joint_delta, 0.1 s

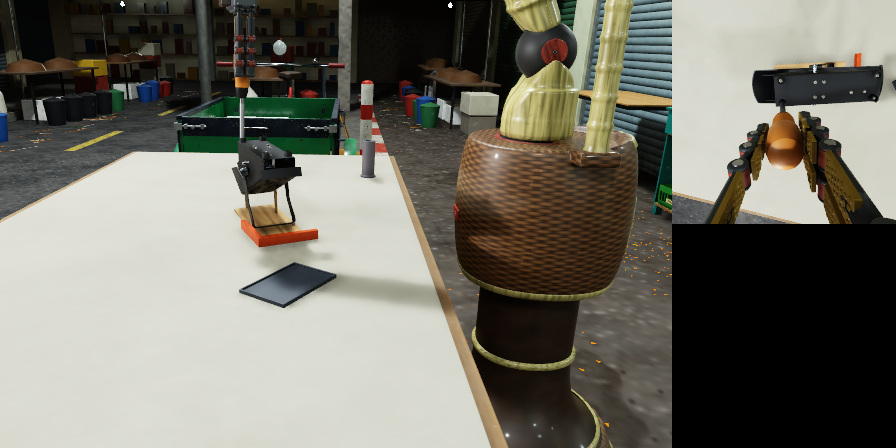R joints 1 24 17 71 3 67 -26, 711 1 341, 2 4 -100, -41 91 3, 36. Torso joints 215. Base. Camera 454 1289 400, 3 -95 -31, -100 -3 1

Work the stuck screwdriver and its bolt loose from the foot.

R498511495490493518505485 B500500500
